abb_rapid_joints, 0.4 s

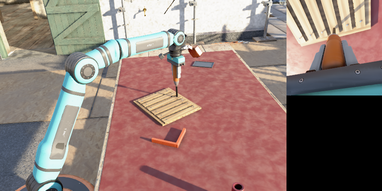R joints -37 26 69 0 84 8, 747 518 167, 1 0 -100, -49 87 0, 34. Base. Camera 607 -869 832, -4 87 -49, 100 0 -8
MoveAbsJ [-36.9,26.0,68.6,0.4,84.5,7.7], vmax, fine, tool0;
g_MoveTo 34.2;
Set_base [0.0,0.0,0.0];

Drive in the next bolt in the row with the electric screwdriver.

MoveAbsJ [-37.1,26.2,69.0,0.0,84.1,7.9], vmax, fine, tool0;
g_MoveTo 24.6;
